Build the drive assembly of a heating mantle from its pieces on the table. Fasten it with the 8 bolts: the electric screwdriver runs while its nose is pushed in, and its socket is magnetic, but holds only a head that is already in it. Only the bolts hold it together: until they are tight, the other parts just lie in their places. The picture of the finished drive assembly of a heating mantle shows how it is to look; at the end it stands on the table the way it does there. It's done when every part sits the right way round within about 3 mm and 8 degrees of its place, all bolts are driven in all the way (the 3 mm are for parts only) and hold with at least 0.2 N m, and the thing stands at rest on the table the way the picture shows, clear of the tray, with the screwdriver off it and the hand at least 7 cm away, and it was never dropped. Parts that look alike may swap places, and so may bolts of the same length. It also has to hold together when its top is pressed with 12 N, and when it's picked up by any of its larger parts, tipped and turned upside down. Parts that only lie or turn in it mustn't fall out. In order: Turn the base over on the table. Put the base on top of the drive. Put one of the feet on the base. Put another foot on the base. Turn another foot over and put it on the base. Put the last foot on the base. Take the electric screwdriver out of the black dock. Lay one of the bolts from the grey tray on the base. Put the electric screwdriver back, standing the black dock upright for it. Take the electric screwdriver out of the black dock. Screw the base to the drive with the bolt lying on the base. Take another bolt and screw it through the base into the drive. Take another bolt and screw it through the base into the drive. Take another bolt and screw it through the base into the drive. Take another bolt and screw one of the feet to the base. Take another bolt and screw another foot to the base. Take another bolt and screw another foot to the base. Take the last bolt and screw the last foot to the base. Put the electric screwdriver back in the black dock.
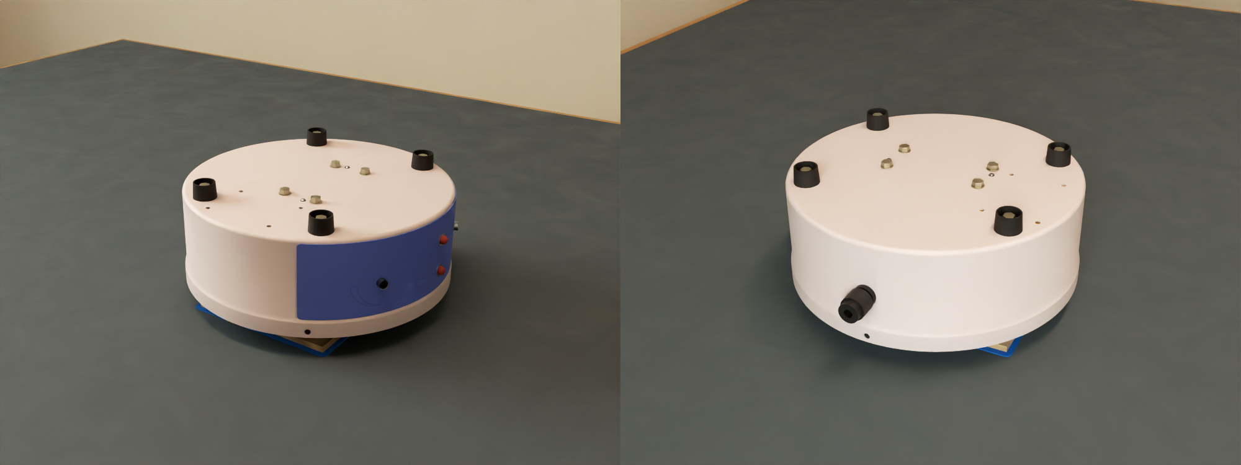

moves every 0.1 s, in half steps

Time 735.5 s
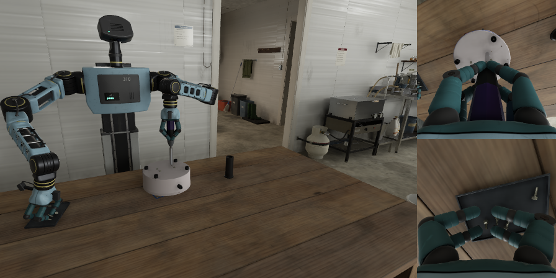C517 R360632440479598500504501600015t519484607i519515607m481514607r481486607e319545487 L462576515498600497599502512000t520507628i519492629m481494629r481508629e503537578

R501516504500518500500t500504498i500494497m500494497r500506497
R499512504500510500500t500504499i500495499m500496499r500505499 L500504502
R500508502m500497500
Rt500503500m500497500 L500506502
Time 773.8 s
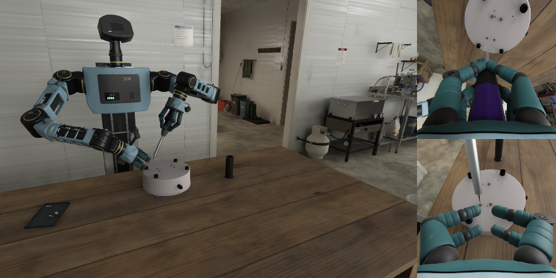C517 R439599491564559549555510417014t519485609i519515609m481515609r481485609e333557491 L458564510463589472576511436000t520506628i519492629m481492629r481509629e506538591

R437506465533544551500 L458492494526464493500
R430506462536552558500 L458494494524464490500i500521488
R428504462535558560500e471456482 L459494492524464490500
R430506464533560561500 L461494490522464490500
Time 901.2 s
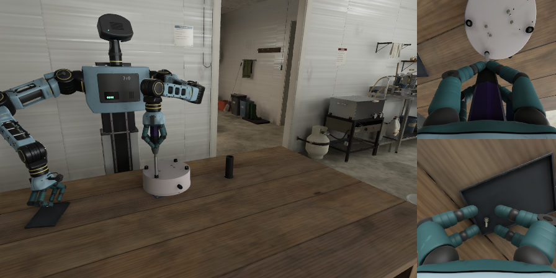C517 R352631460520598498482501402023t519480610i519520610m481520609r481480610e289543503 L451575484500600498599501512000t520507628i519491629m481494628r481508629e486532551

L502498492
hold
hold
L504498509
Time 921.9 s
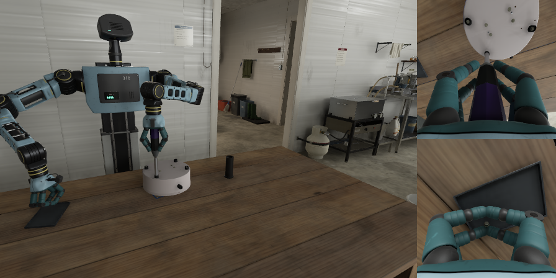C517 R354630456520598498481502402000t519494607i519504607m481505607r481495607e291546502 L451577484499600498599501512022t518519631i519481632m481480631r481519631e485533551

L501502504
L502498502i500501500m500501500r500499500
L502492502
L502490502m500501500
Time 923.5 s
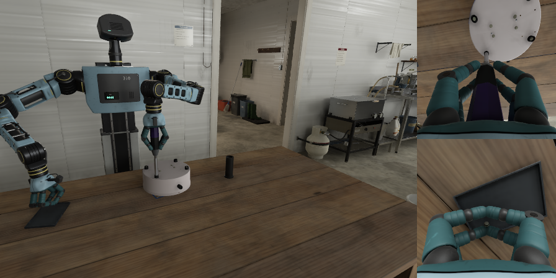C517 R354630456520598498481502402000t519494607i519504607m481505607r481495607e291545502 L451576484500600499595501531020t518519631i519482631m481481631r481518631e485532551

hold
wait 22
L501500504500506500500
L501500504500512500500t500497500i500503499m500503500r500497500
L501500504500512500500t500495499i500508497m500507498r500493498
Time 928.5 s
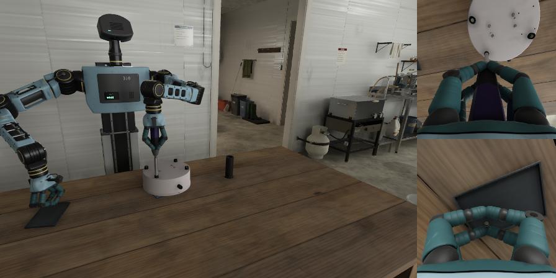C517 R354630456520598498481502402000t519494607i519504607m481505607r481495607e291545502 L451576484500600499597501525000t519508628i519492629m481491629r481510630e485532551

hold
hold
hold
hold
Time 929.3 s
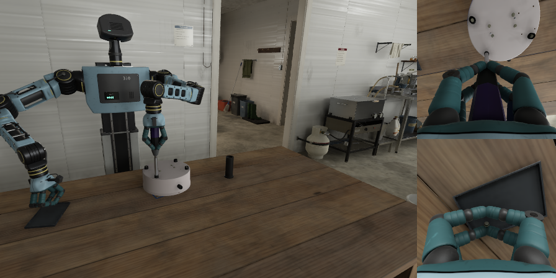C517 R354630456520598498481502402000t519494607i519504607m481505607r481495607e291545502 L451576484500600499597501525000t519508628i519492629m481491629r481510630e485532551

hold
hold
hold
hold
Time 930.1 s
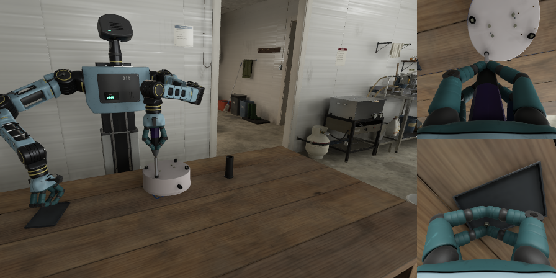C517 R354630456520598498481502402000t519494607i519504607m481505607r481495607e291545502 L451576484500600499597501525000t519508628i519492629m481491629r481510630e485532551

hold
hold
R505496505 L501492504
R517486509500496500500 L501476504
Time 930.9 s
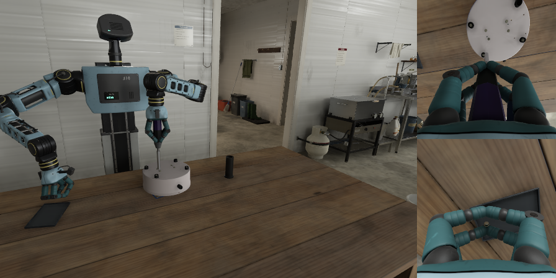C517 R365623460519598499490501401000t519494607i519504607m481505607r481495607e294546500 L454569489500600499596501528000t519508629i519492629m481491629r481510630e489530554

R593442545500476500500 L551480575500486500500t499488494
R597446545500474500500r500510491 L554480580500486500500e557478572
R599450544500474500500 L553480582500486500500
R604456543500472500500 L553478582502484502500
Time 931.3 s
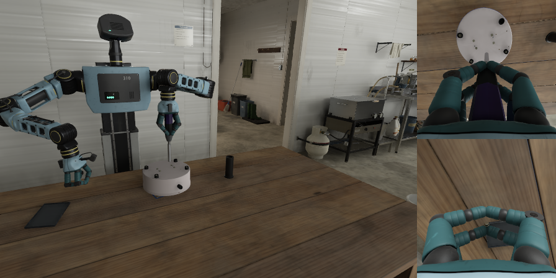C517 R382613468519598502506501400000t519494607i519504607m481505607r481495607e302547496 L463566502500600497593501536000t519508629i519492629m481491629r481510630e499527566

R604460543500470500500 L554478580502484502500
R606462543500468500500 L552480577502486500500
R606466543500466500500 L548482568502488500500
R604474541500466500500 L534488554502490500500
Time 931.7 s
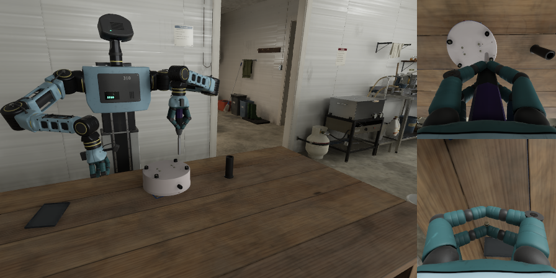C517 R401607475517598506526501403000t519494607i519504607m481505607r481495607e317550490 L472563515499600497590502544000t519508629i519492629m481491629r481510630e505526580

R605480539500468498500 L522492535
R606482539500468498500 L509496518
R606482539500468498500
R605482539500468498500
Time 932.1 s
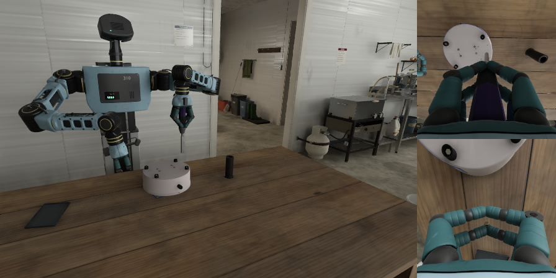C517 R420604481516598510544502410000t519494607i519504607m481505607r481495607e335550488 L474562518499600498589502545000t519508629i519493629m481491629r481510630e507526585

R600486540501470496500
R592494542501474496500
R581504542499480496500
R571514542498486498500
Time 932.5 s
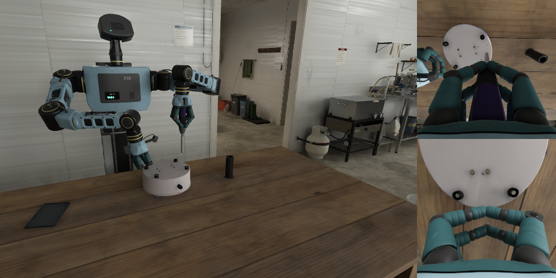C517 R437604488515598513558502418000t519494607i519504607m481505607r481495607e352549490 L475562518499600498589502545000t519508629i519493629m481492629r481510630e507526585

R557518540498490498500
R535522529
R515524515
R505522507
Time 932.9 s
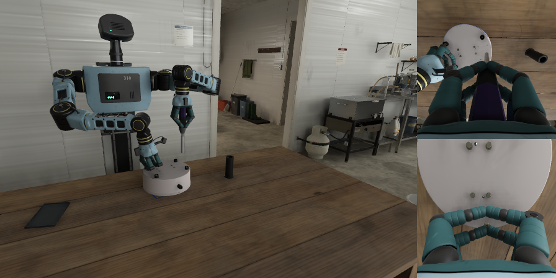C517 R444608493515598513560502420000t519494607i519504607m481505607r481495607e360550494 L475562518499600498589502545000t519508629i519493629m481492629r481510630e507526585

R501520504
R499518504
R499516504t500505496i500491493m500490492r500509493
R499510504t500501498i500496496m500495495r500504496
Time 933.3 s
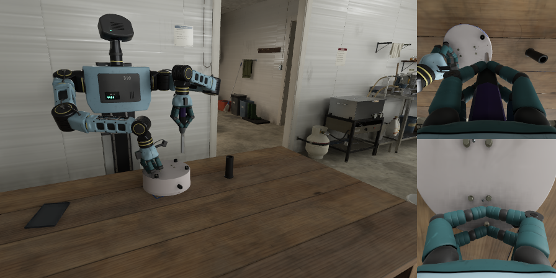C517 R444611493515598513560501420000t519494607i519504607m481505607r481495607e361551495 L475562518499600498589502545000t519508629i519493629m481492629r481510630e507526585

Rt500496501i500505500m500504500r500496500
Rt500493502i500509502m500508501r500491502
Rt500493502i500509502m500510502r500490502
Ri500506502m500507502r500493502
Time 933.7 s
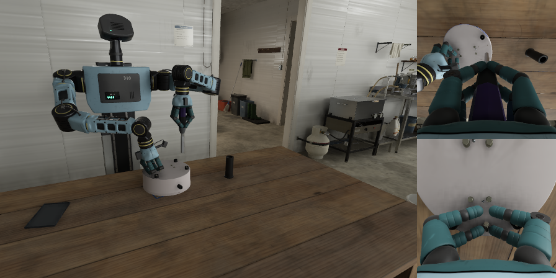C517 R444612493515598513560501420009t519487609i519512608m481512608r481487608e361552495 L475562518499600498589502545000t519508629i519493629m481492629r481510630e507526585

Rm500503501r500497501
hold
R494500499m500501501
R483498491
R473498482r500499501
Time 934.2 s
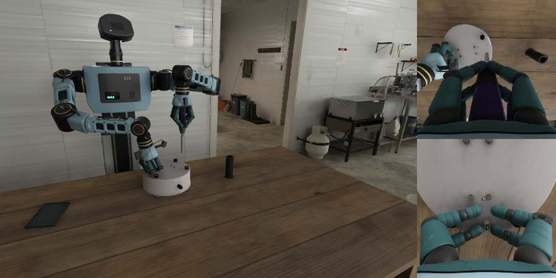C517 R443611492515598513560501420012t519486609i519514609m481514609r481486609e361552495 L475562518499600498589502545000t519508629i519493629m481492629r481510630e507526585

R464498477
R462502476r500500501
R467506481
R478510488r500501500
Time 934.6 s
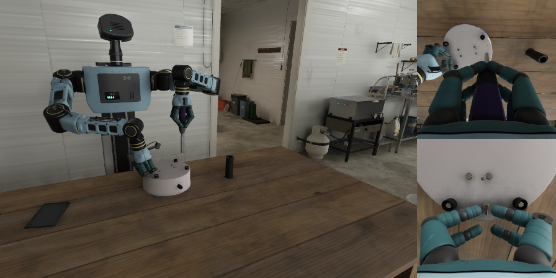C517 R437612488516598513560501420012t519486609i519514609m481514609r481486610e355552493 L474562518499600498589502545000t519508629i519493629m481492629r481510630e507526585

R489508496
hold
hold
R496498501
hold
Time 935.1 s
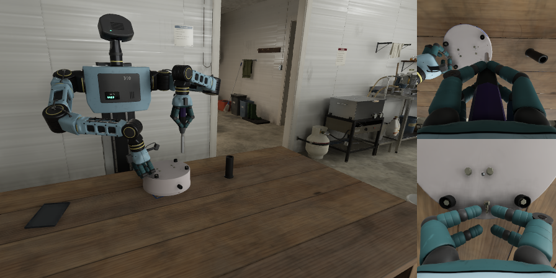C517 R437613488515598513560501420012t519486609i519514609m481514609r481486609e354552492 L475562518499600498589502545000t519508629i519493629m481492629r481510630e507526585

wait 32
Rt500501500i500499500m500499500r500501500
Rt500501499i500498499m500497498r500503498
R500498500t500503498i500495497m500495497r500505497
R500500500t500501500i500500501m500499500r500500499
R500504500t500500501i500501501m500501501r500499501
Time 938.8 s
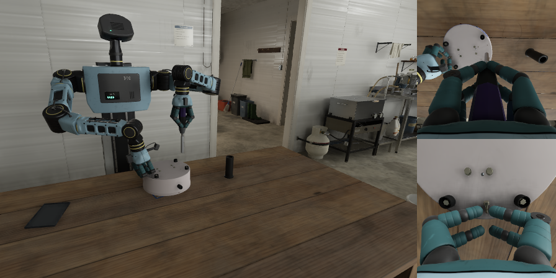C517 R437613488515598513560501420008t519487608i519511608m481511608r481489608e354552492 L475562518499600498589502545000t519508629i519493629m481492629r481510630e507526585

hold
hold
R498502502500502500500
Rt500501501i500499501m500498500r500502500
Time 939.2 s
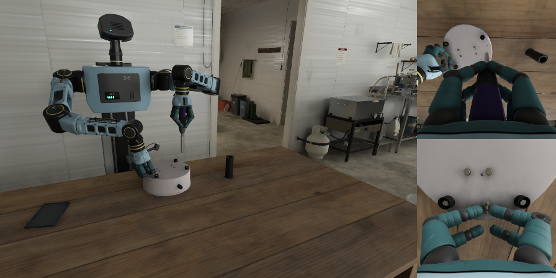C517 R437613488515598513560501420008t519488608i519512608m481513609r481488609e354552493 L474562518499600498589502545000t519508629i519493629m481492629r481510630e507526585

Rt500504501i500496501m500495500r500505500
R498500502
Rt500504500i500496500m500495500r500505500
Rt500505500i500496500m500495500r500505500
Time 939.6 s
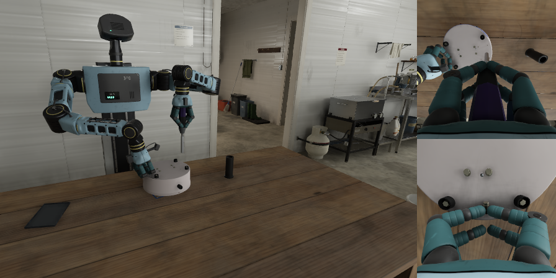C517 R437613488515598513560501420000t519492609i519508609m481508609r481492609e354552493 L475562518499600498589502545000t519508629i519493629m481492629r481510630e507526585

Rt500501500i500499500m500499500r500501500
Rt500502499i500497498m500497497r500504497
Ri500497498m500497497
Rt500502499i500496498m500496497r500504497
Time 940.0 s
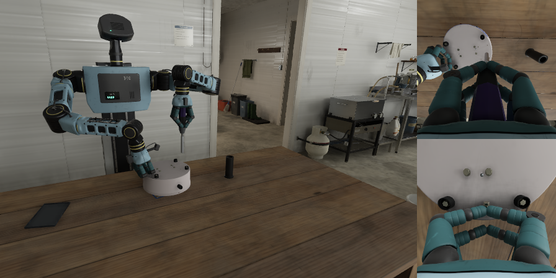C517 R437613488515598513560501420000t519494608i519506608m481507608r481494609e354552493 L475562518499600498589502545000t519508629i519493629m481492629r481510630e507526585

hold
Re502482492
hold
hold
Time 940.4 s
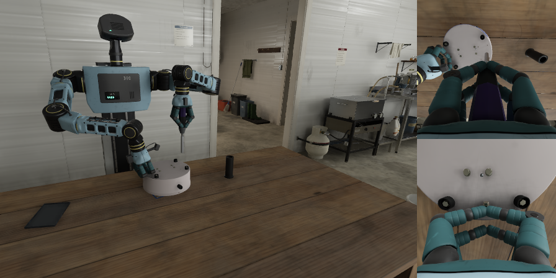C517 R437613488516598513560501420000t519494608i519505608m481506608r481494608e354550492 L474562518499600498589502545000t519508629i519493629m481492629r481510630e507526585

hold
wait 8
R496496499
R496492499
R496484501m500496498r500504498
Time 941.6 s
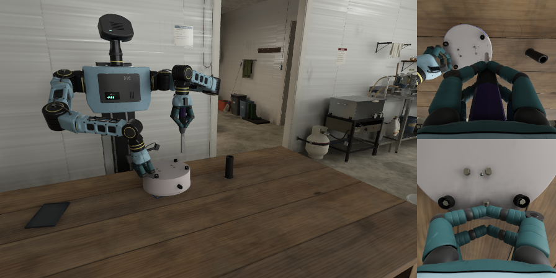C517 R437613488515598513560501420000t519494608i519505608m481506608r481494608e354550491 L475562518499600498589502545000t519508629i519493629m481492629r481510630e507526585

R497480504t500502498i500497498m500495497r500505497
R497482504t500503498i500496498
R498488502i500495497m500494496r500506496
hold
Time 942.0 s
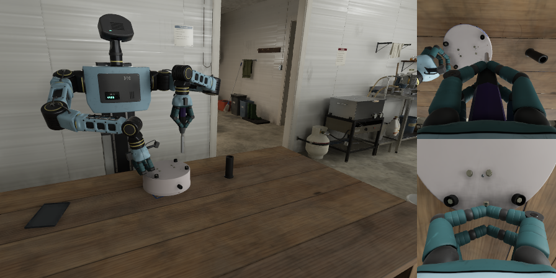C517 R437610488515598513560501420000t519494608i519505608m481506608r481494609e354549491 L474562518499600498589502545000t519508629i519493629m481492629r481510630e507526585

Rt500504497i500494496m500493495r500507495
Rr500508495
Rt500505497i500493495m500492495r500508494
R498498502502500498500t500505496i500492494m500491494r500509494 L498496502498500500500
R499492504509500487500t500506496m500491493r500509493 L494494499492498509500
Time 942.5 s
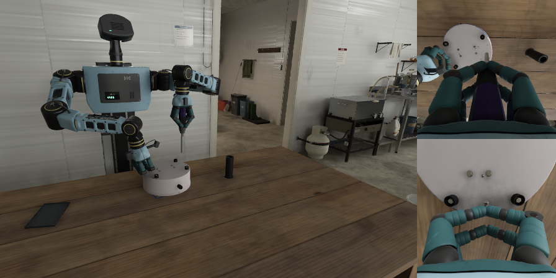C517 R437610488515598513560502420000t519494608i519505608m481506608r481495609e354549491 L475562518499600498589502545000t519508629i519493629m481492629r481510630e507526585

R503484507517500477500i500491493m500490493 L489492496484498519500
R508478514525500464500t500506495m500490492r500510492 L483490493478498530500
R513478519533498456500t500507495i500490492m500489492 L481488492472498537500
R516480521536498450500t500507494i500489491m500489491r500511491 L481490492472498539500
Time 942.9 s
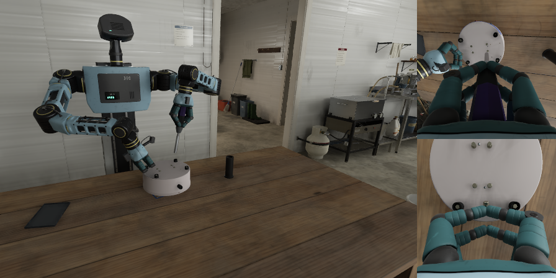C517 R440607490536589529561501420000t519495608i519505608m481505608r481495609e347552490 L472561516481597484586524545000t519508629i519493629m481492629r481510630e508527591

R518482522537500448500m500488491r500512490 L481490492472498541500
R518484522536500450500t500508494i500488490m500488490 L481492492472498541500
R517484520536500452500t500508493r500513489 L483494493472498539500
R513488515530500459500i500487489m500487489 L483500493478498530500
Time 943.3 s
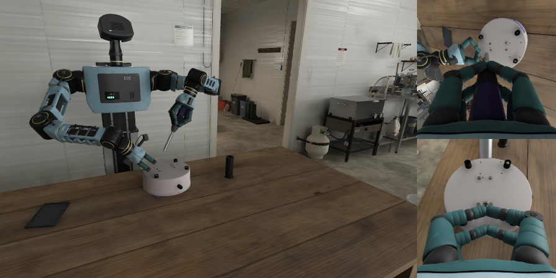C517 R444604495559566546561501421000t519495608i519505608m481505608r481495608e340560494 L468560514459586468576551539000t519508629i519493629m481492629r481510630e509529602

R510490512522502470500t500509493r500514488 L483506491484498519500
R504494509512500482500t500509492i500487488m500486488r500514487 L487506493492498511500
Ri500486487m500486487
R500498502m500485487r500515487
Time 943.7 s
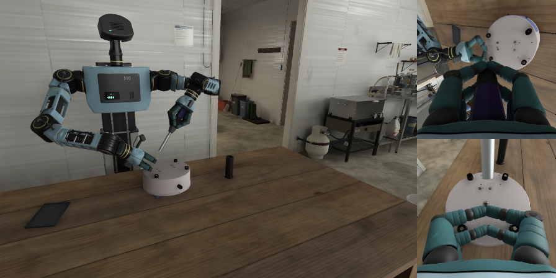C517 R445603496565556551561500421000t519495608i519505608m481505608r481495608e339564497 L467561512454581464572558537000t519508629i519493629m481492629r481510630e509529605

hold
hold
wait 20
L492504500
L486514497
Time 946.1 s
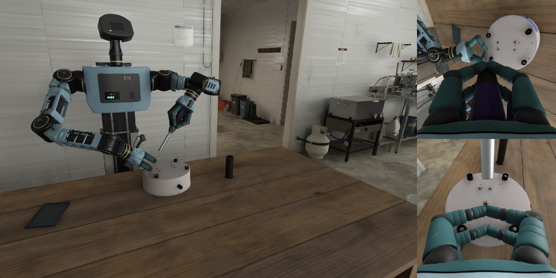C517 R445603496565556551561500421000t519495608i519505608m481505608r481495608e339564497 L467561512454581464572558537000t519508629i519493629m481492629r481510630e508529605

L484520497e500502492
L486520497
L490512498
L494506501
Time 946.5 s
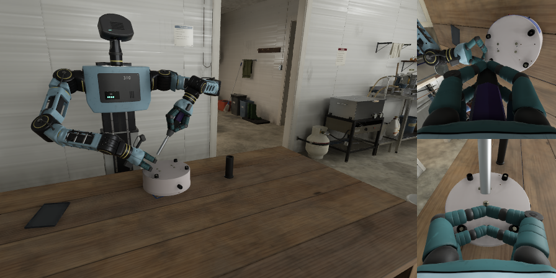C517 R445603496565556551561500421000t519495608i519505608m481505608r481495608e339564497 L464565511454581464572558537000t519508629i519493629m481492629r481510630e508530604

hold
hold
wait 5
L496500499
L494504497
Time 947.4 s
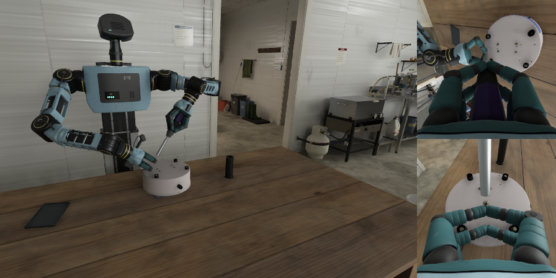C517 R445603496565556551561500421000t519495608i519505608m481505608r481495608e339564497 L464566511454581464572558537000t519508629i519493629m481492629r481510630e508530604

L493508497
L491510496500502500500
L492506498495512495500
L494504501486524489500
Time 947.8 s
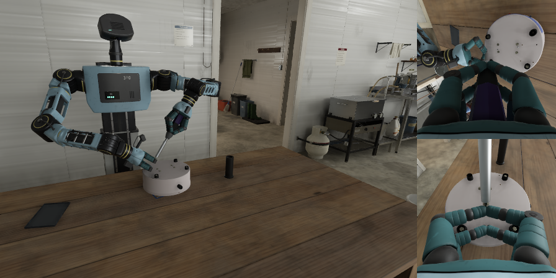C517 R445603496565556551561500421000t519495608i519505608m481505608r481495608e339564497 L463568510453581464573558535000t519508629i519493629m481492629r481510630e508531603

L496500501481532484500
L493498503479536484500
R498496502 L494498501479538484500
L494496501479538484500
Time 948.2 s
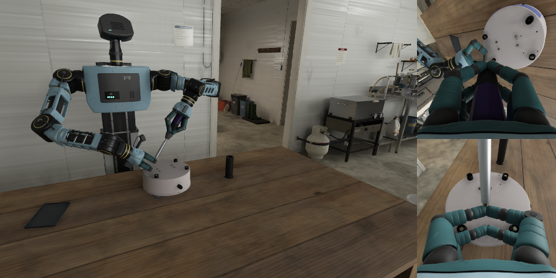C517 R445603496565556551561500421000t519495608i519505608m481505608r481495608e339564497 L463568511454581464583554515000t519508629i519493629m481492629r481510630e508531603

Rt500510492 L496498499479538484500
L498498500479538484500
Rr500515486 L498500502479538484500
L497500504479538484500
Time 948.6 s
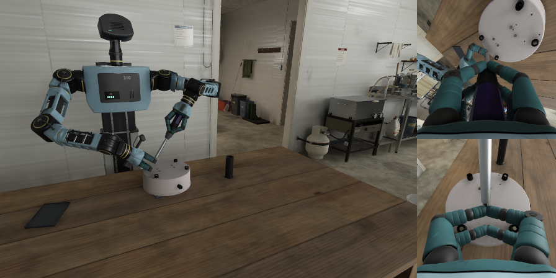C517 R445603496565556551561500421000t519495608i519505608m481505608r481495608e339564497 L463568510453581464588544485000t519508629i519493629m481492629r481510630e508532603

L497500504479538484500
L497498504479538484500
L495498503477538481500
L493498503477538481500
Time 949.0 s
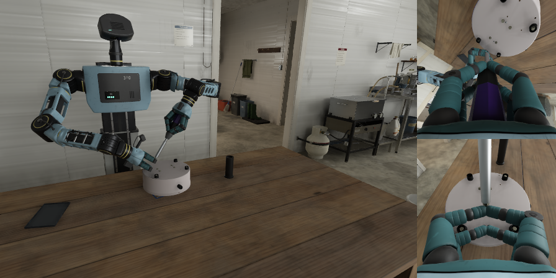C517 R445603496565556551561500421000t519495608i519505608m481505608r481495608e339564497 L464568511453581464586531459000t519508629i519493629m481492629r481510630e508532603

L496498501479538484500
L496498501479538484500
L498498502479538484500
L498498502479538484500
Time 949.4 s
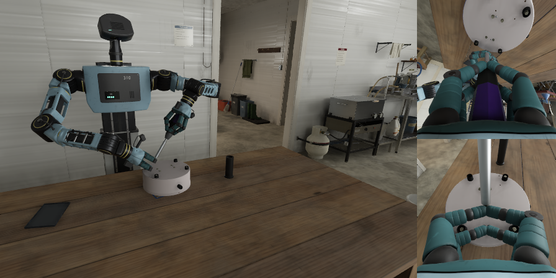C517 R445603496565556551561500421000t519495608i519505608m481505608r481495608e339564497 L464568511453581464577518439000t519508629i519493629m481492629r481510630e508532603

L500498502479538484500
L498498502479538484500
L496498501484528487500
L496498501
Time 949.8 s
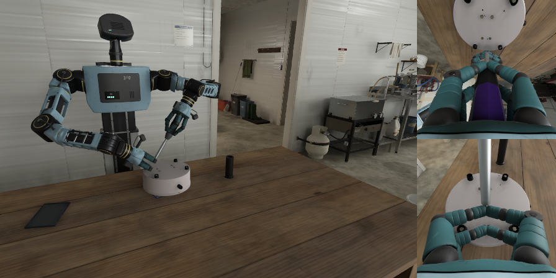C517 R445603496565556551561500421000t519495609i519505608m481505608r481495608e339564497 L464569511453581464561500420000t519508629i519493629m481493629r481510630e508533603

L496498501
L496500501
hold
hold
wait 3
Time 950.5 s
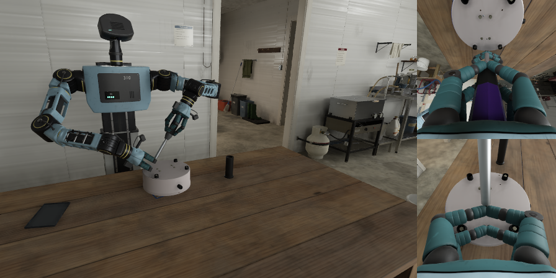C517 R445603496565556551561500421000t519495609i519505608m481505608r481495608e339564497 L464569510454581464559498419000t519508629i519493629m481493629r481510630e508533603

Le493536493
hold
hold
hold
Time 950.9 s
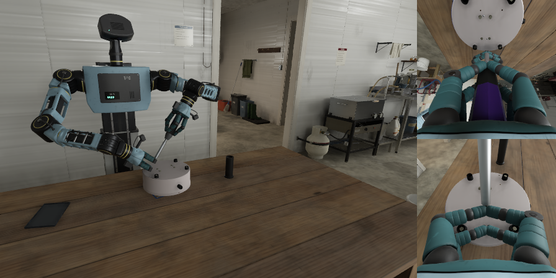C517 R445603496565556551561500421000t519495609i519505608m481505608r481495608e339564497 L464569510454581464559498419000t519508629i519493629m481493629r481510630e507537603

Lt499488494
hold
hold
hold
Rt500510491
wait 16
R498498502t500508493i500488490m500488490r500512489
Rt500503498i500495497m500495497r500505497
Rt500499500i500501500m500501500r500499500
Rt500497500i500503500m500503500r500497500
Rt500495500i500505500m500505499r500495499
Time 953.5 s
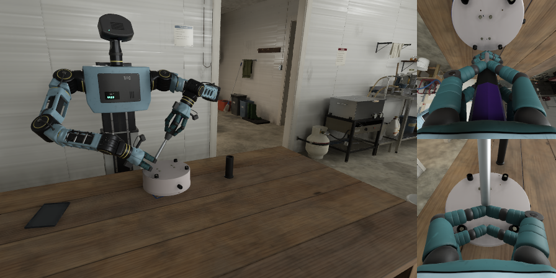C517 R445603496565556551561500421000t519494609i519506608m481507609r481493609e339564497 L463569510454581464559498419000t520507628i519493629m481493629r481510630e507537603

Rt500491500i500509500m500508499r500492499
Rt500491500m500507500r500493500
Rt500494500
Rt500499501i500503501
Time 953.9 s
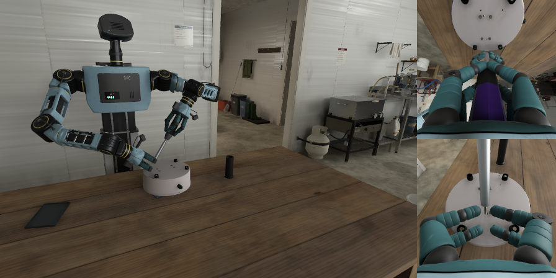C517 R445603496565556551561500421014t519484609i519514608m481514609r481486609e339564497 L463569510454581464559499419000t520507628i519493629m481493629r481510630e507537602

Rt500501500
Rt500501500 L497496504
R492496498 L502486509502498500500
R487490495 L509476514506494499500
R480482490 L511474518513486498500
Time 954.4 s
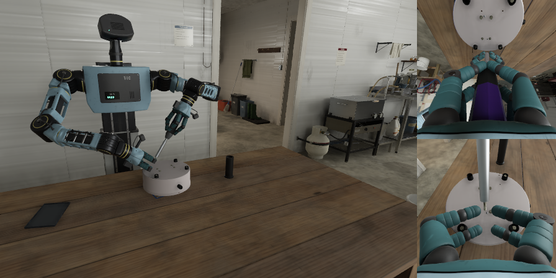C517 R445603495565556551561500421014t519485609i519515609m481515609r481485609e338564496 L464568511454581465560499420000t520507628i519493629m481493629r481510630e507536603

R474476487 L506478522521476496500
R466476487495500507500 L500484522527470495500
R457478490489500516500 L498488520530466494500
R447478492483500525500 L498490520528466493500
